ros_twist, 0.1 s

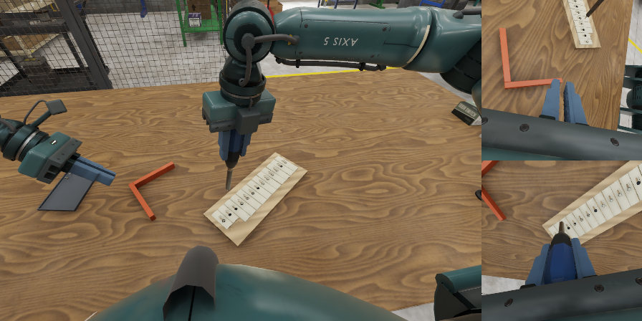R 410 -49 190, 1 12 -99, 25 -96 -12, 28. L 437 217 131, -11 -72 -69, -93 -17 33, 8. Base. Camera 109 -14 477, 68 -12 -72, -17 -99 0

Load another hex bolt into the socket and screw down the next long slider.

right_twist: {linear: {x: 0.045, y: -0.128, z: -0.049}, angular: {x: -0.33, y: 0.06, z: 0.02}}
right_gripper: {position: 0.000}
left_twist: {linear: {x: 0.070, y: 0.058, z: -0.003}, angular: {x: 0.42, y: 0.75, z: 0.89}}
left_gripper: {position: 0.009}
cmd_vel: {linear: {x: 0.000, y: 0.000}, angular: {z: 0.00}}
